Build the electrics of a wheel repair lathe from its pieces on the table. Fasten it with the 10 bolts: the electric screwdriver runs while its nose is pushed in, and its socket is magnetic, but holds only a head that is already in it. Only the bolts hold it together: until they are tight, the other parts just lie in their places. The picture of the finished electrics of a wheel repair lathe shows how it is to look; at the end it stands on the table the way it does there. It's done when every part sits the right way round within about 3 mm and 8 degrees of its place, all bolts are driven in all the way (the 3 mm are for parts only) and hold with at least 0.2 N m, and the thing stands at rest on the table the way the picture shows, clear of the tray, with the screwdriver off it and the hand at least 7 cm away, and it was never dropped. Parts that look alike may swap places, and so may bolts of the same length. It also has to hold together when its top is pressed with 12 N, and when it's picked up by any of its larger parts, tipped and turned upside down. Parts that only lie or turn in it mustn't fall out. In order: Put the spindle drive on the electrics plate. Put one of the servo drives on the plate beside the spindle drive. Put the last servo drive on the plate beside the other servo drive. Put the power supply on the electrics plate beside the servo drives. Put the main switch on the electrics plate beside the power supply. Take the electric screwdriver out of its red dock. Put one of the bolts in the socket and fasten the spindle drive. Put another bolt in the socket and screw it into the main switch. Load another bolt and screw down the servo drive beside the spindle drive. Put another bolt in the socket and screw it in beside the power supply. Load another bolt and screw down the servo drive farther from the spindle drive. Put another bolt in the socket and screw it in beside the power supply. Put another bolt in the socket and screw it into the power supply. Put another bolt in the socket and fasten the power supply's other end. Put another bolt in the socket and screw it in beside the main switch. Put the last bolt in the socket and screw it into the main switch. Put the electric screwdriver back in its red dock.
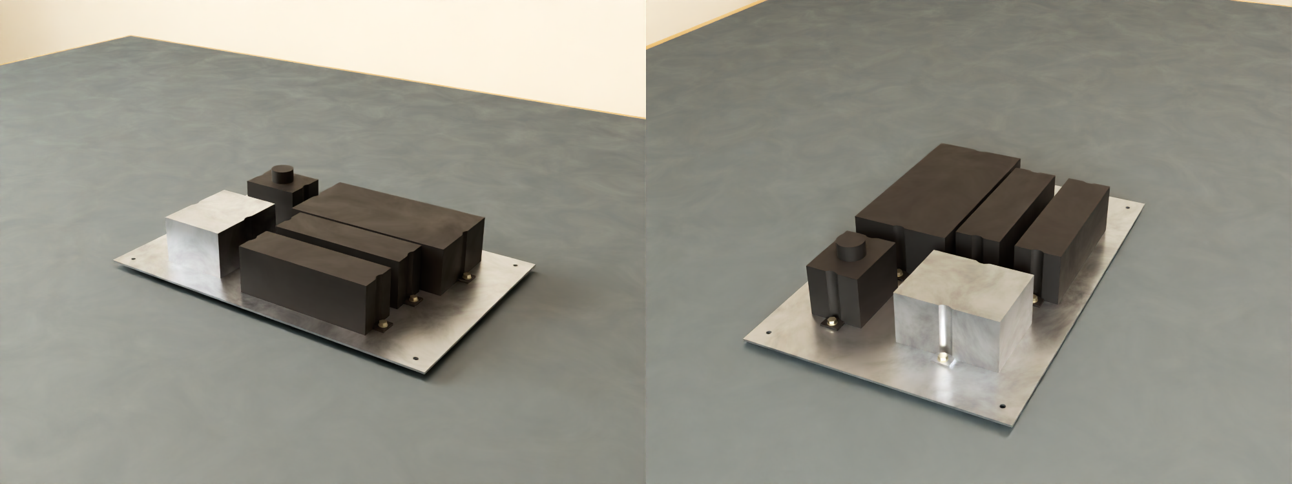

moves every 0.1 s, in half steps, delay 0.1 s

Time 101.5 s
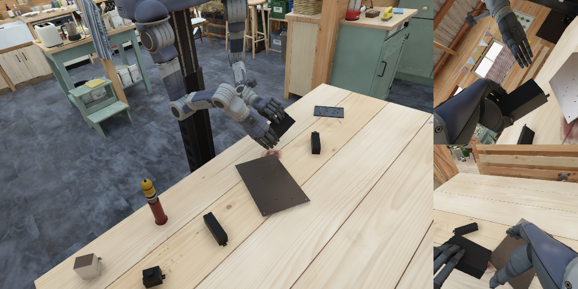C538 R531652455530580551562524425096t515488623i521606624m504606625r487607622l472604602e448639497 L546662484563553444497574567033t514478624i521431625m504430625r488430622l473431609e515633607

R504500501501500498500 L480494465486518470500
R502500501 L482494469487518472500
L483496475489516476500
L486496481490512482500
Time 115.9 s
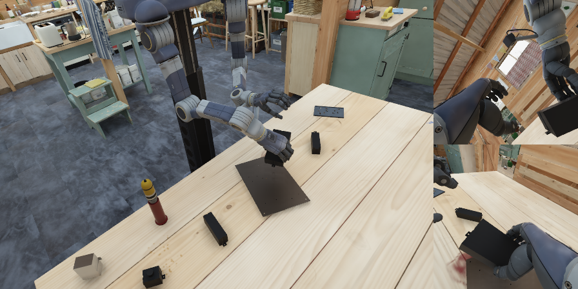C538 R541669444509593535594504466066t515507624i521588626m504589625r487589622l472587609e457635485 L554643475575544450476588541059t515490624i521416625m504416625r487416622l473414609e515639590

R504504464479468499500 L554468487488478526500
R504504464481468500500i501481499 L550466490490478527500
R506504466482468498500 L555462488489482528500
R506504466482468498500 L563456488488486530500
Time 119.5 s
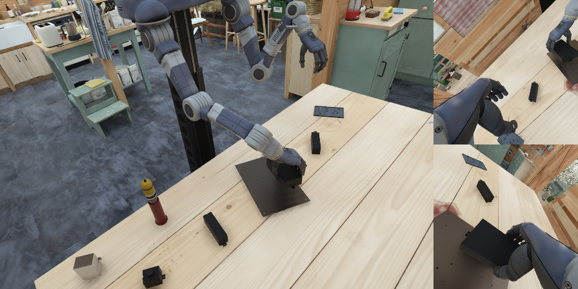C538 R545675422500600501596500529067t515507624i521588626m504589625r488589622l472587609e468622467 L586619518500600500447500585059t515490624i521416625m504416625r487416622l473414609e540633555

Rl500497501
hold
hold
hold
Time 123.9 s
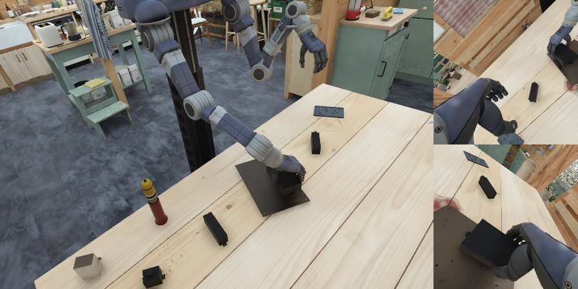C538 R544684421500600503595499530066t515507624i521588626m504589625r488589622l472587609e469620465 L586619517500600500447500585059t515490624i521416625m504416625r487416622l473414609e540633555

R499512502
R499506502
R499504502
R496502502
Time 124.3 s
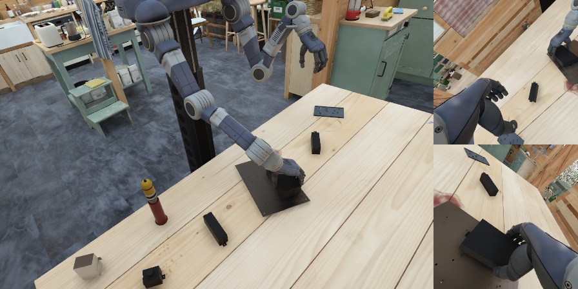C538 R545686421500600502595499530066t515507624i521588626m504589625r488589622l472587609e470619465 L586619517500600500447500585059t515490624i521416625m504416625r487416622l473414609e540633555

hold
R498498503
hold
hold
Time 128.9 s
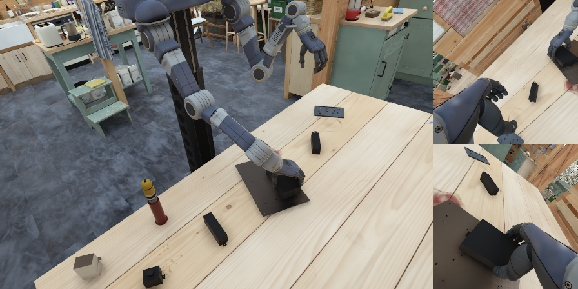C538 R544687421500600502595499530066t515507624i521588626m504589626r487589622l472587609e470619464 L586619517500600500447500585059t515490624i521416625m504416625r487416622l473414609e540633555

R498502503
R499502502
R500502500
hold
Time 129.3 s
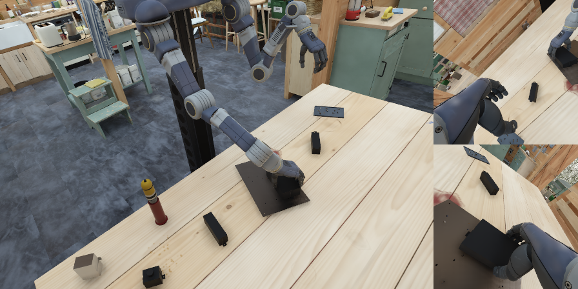C538 R545689421500600503596500529066t515507624i521588626m504589626r487589622l472587609e471618464 L586619517500600500447500585059t515490624i521416625m504416625r487416622l473414609e540633555

R499496502
R501496503
R499496504
R497496505
R495496504t500536494
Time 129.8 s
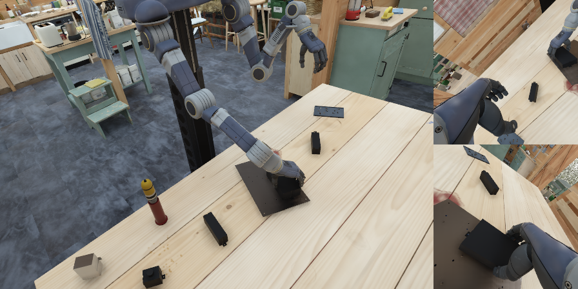C538 R545689422500600503596500530067t515507624i521588626m504588626r487589622l472587609e471619464 L586619517500600500447500585059t515490624i521416625m504416625r487416622l473414609e540633555

R494496501
R496496499
hold
R499496502
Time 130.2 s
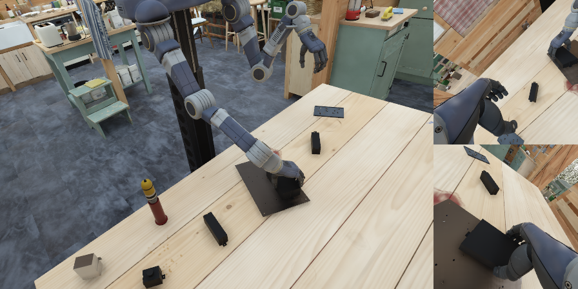C538 R545689422500600503596499530067t515507624i521588626m504588626r488589622l472587609e471619464 L586619518500600500447500585059t515490624i521416625m504416625r487416622l473414609e540633555

R499498502
R499498502m501490499
Rt499536494
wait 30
Rt500536494
hold
hold
hold
hold
hold
hold
hold
hold
hold
hold
hold
Rt499534495i500483499m500491499
Rt499517499i500492500m500495500r500498500l500499500
Rt500499500i500501500m500501500r500501500l500501500
Rt500499500i500502500m500502500r500502500l501499501
Rt500498500i500503500m500503500r500503500l500504500
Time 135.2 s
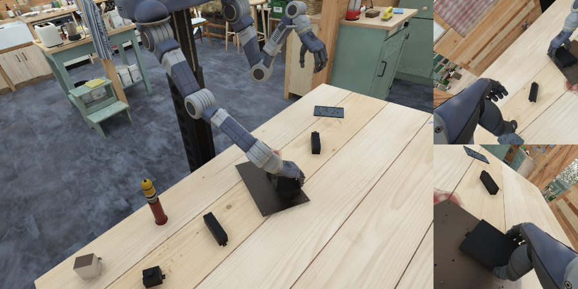C538 R545689422500600503596499529070t515505624i521589626m504589626r488589622l472588609e471618464 L586619517500600500447500585059t515490624i521416625m504416625r487416622l473414609e540633555

Rt500497500i500504500m500504500r500504500l500502500
Rt500491500i500507500m500507500r500507500l499508497
Rt500494500i500505500m500503500r500504500
Rt500497500i500501500l500505498
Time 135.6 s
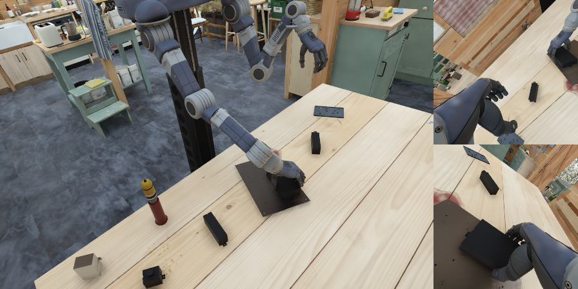C538 R545689421500600503596499529083t515498625i521596626m504595626r487595622l472594608e471618464 L586619517500600500447500585059t515490624i521416625m504416625r487416622l473414609e540633555

Rt500501500
hold
Rt500501500
Rt500501500
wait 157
R499488502 L500510493500496500500t500501500i500499500r500499500l500499500
R499468502 L501532479500486500500
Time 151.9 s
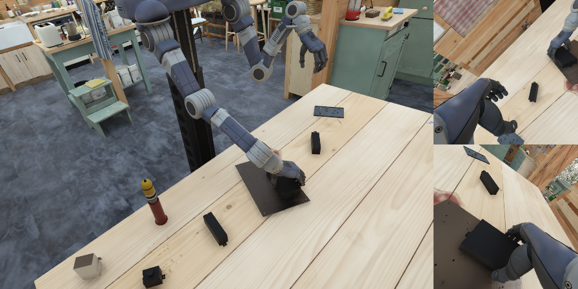C538 R545689422500600503596500529081t515499625i521595626m504595626r487596622l472596606e471618464 L587619517500600500447500585059t515490624i521416625m504416625r487416622l473414609e540634555

R495450504 L501554465500478500500t500502500i500499500m500499500r500498500l500499500
R488436504 L504566457501474498500
R476430504500506500500 L503572454499472497500t500502500i500498500m500498500r500498500l500499500
R463432505500518500500 L503574454498470499500l500499500
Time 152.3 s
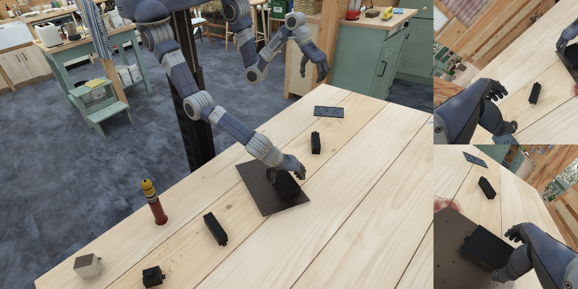C538 R543677422500600503596499529081t515499625i521595626m504595626r487596622l472596606e467623467 L588631509500600500433500575062t515492624i521415625m504415625r487414622l473412609e529638560

R452434507500526500500 L503574454498468499500m500498500l500499500
R442436505502530501500 L503576454498468499500r500499500l500499500
R435436505502530501500 L502576453498470499500
R432436506499532502500 L503578452501470498500
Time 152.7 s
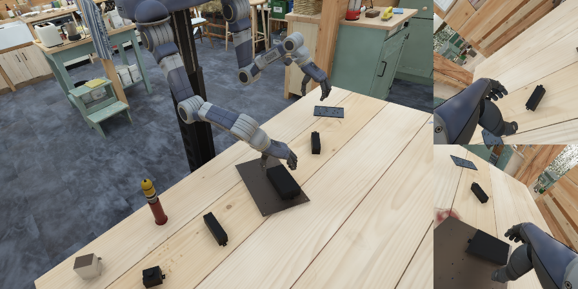C538 R532663423500600502600499509081t515499625i521595626m504595626r487596622l472596606e458631474 L589648499500600500418500557065t515493624i521414625m504413625r487413622l472410609e524639563

R432434508499532502500 L504578450501470498500
R432434508502532501500 L504578450498468499500
R431436507502532501500 L503570454498470499500
R430436509499530502500 L504558462498476499500
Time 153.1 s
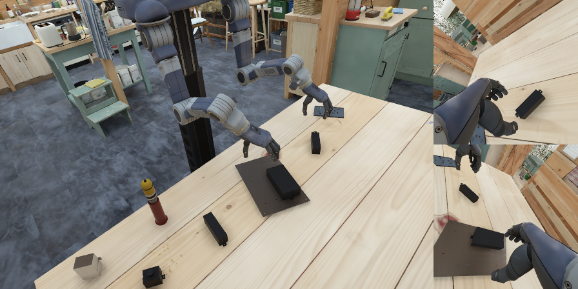C538 R518648424501600502599500485081t515499625i521595626m504595626r487596622l472596606e453635480 L590666488500600501407500537065t515493624i521414625m504413625r487413622l473410609e524638560

R431436510499530502500 L504542472498482499500
R434438509502532501500 L502530482498486499500
R433438507502532501500 L502520487498490499500
R432436506499532502500 L501514491500494500500
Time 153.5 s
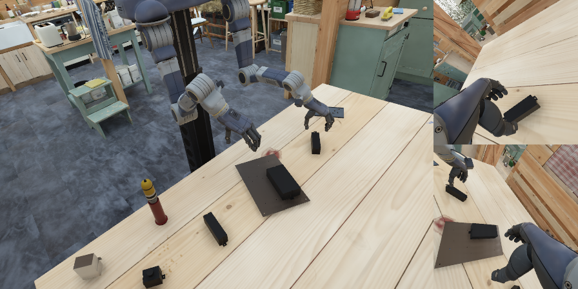C538 R503635426501600501593500462081t515499625i521595626m504595626r487596622l472596606e450636482 L590674482500600500403500524065t515493624i521414625m504413625r487413622l473410609e526637556

R437440504499528502500 L499508494
R447448504500524500500 L499502497500498500500
R460458503502520501500 L500500500
R470470502502514501500
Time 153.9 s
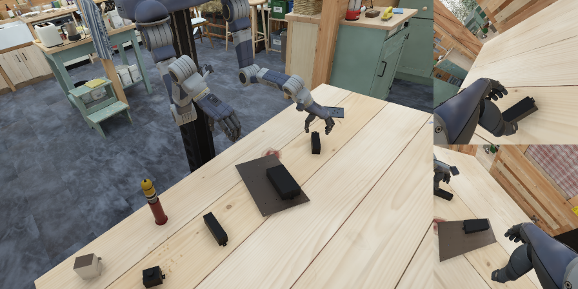C538 R490623427501600500583499444081t515499625i521595626m504595626r487596622l472596606e451634478 L591676480500600500402500522065t515493624i521414625m504413625r487413622l473410609e526637555

R479480503500510500500
R488486504499506502500
R491490503
R493494503500502500500 L499500502
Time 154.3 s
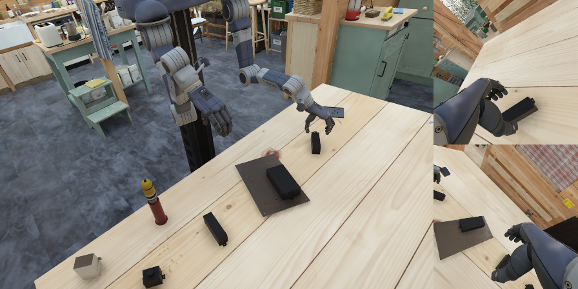C538 R486619427500600500579500439081t515499625i521595626m504595626r487596622l472596606e451633476 L591676480500600500402500522065t515493624i521414625m504413625r487413622l473410609e526637555

R496496502
hold
hold
hold
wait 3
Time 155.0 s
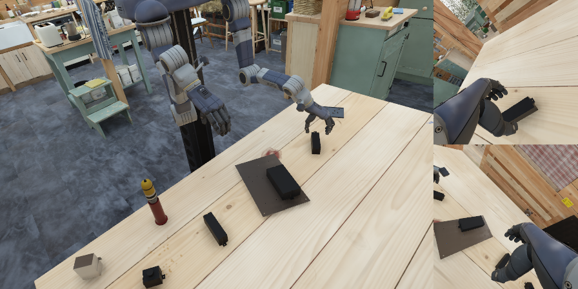C538 R486618427500600500579500438081t515499625i521595626m504595626r487596622l472596606e451633476 L591676480500600500402500522065t515493624i521414625m504413625r487413622l473410609e526637555

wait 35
L499512502
L500538500
L500552500
L499548502
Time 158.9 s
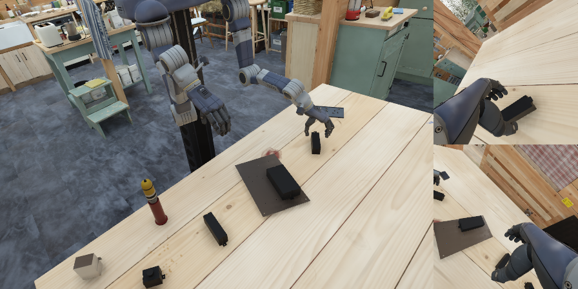C538 R486618427500600500579500438081t515499625i521595626m504595626r487596622l472596606e451633476 L591683480500600500402500522065t515493624i521414625m504413625r487413622l473410609e526637555

L497538501
L497530501
L499520502
L499510502
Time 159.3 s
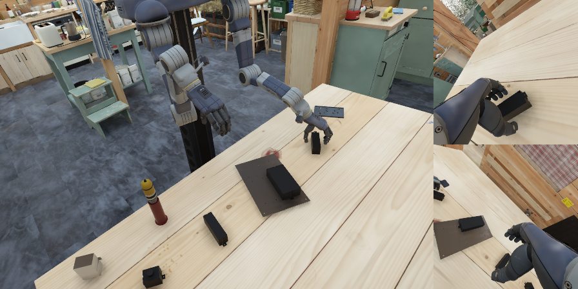C538 R486618427500600500579500438081t515499625i521595626m504595626r487596622l472596606e451633476 L590690480500600500402500522065t515493624i521414625m504413625r487413622l473410609e526637555

hold
L499498502
Lt500495500i500505500m500504500r500504500l500503500
Lt500487500i500513500m500512500r500512500l500511500
Lt500487500i500513500m500512500l500511500
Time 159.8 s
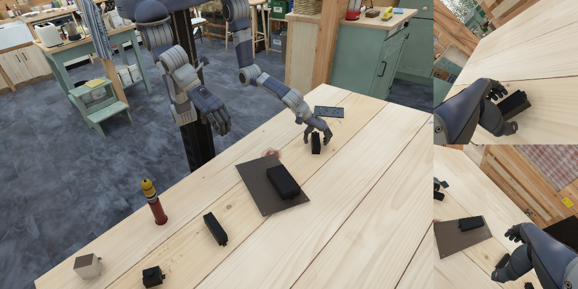C538 R486618427500600500579500438081t515499625i521595626m504595626r487596622l472596606e451633476 L590691480500600500402500522060t515490624i521416625m504415625r487415622l473413610e526637555

Lt500489500i500512500m500512500r500512500l500510500
Lt500491500i500511500m500512500r500513500l500511500
Lt500491500i500511500m500512500r500513500l500511500
Lt500491500i500498500m500501500r500506499l500510500
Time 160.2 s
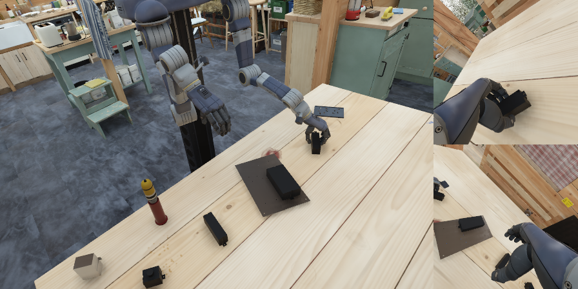C538 R486618427500600500579500438081t515499625i521595626m504595626r487596622l472596606e451633476 L591691480500600500402500522031t515477624i521431626m504431625r487431622l473428609e526637555

Lt501494498i499502499m500500499l500504500
Lt502481494i499509497m500503498r501504499
Lt503471490i499518495m500509497r501505498
Lt503469489i500518495r501506498
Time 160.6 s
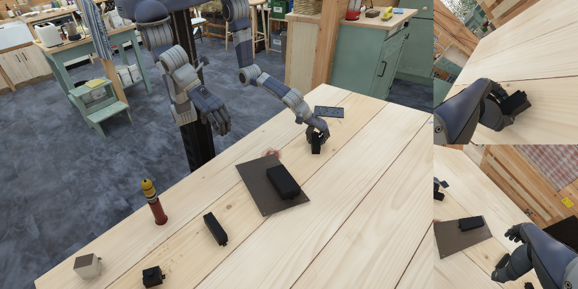C538 R486618427500600500579500438081t515499625i521595626m504595626r487596622l472596606e451633476 L590691480500600500402500522029t515475624i521431625m504431625r487432622l473434609e526637556

Lt503468488i500520494m501510497l500502500
Lm501510497r501505499
Lt502468488
hold
hold
hold
hold
hold
hold
hold
Lt501468488
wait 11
Ll501501500
hold
Lt500468488
hold
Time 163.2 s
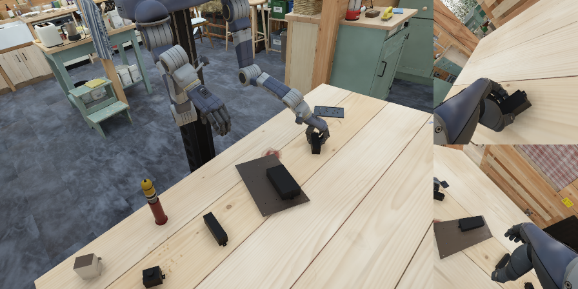C538 R486618427500600500579500438081t515499625i521595626m504595626r487596622l472596606e451633476 L590691480500600500402500522027t515475624i522432625m504432625r488433622l473436609e526637555

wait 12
Ll499500500
hold
hold
Ll501500499
hold
hold
Ll499500500
hold
hold
hold
Lr500506498
hold
hold
hold
L499496502
L499482502
L501462503
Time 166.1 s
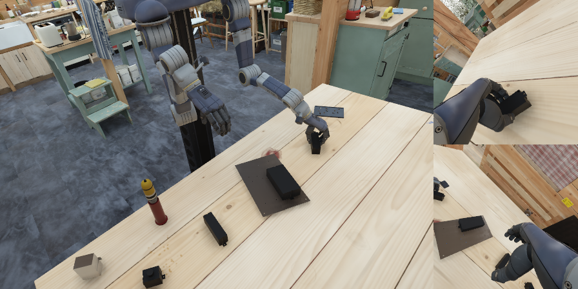C538 R486618427500600500579500438081t515499625i521595626m504595626r487596622l472596606e451633476 L590689480500600500402500522027t515475624i522433625m504432625r487433622l473436609e526637556

L499446509
L498442518500502500500
L497452527500512500500r500505499
L496464536500524500500i498519494
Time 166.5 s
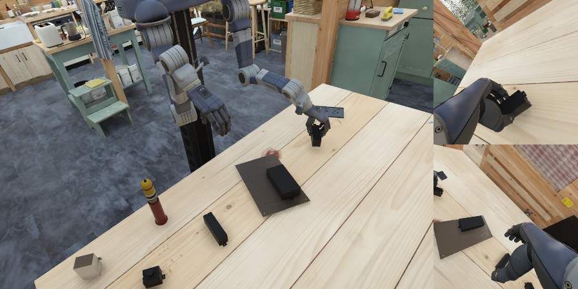C538 R486618427500600500579500438081t515499625i521595626m504595626r487596622l472596606e451633476 L590678483500600500403500526027t514475624i522432625m504433625r487433622l473436609e525638558

L497470546500532500500
L494474553500534500500r501506498
L492476557500534500500t503468488
L494476556500534500500
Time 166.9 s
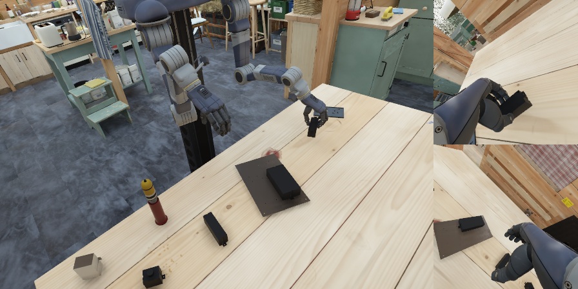C538 R486618427500600500579500438081t515499625i521595626m504595626r487596622l472596606e451633476 L589673494500600500413500549028t513475624i521432625m504432625r487433622l473436609e520640568

L494478556500534500500r500505499
L494478556500534500500
L494478556500534500500
L493478555500534500500
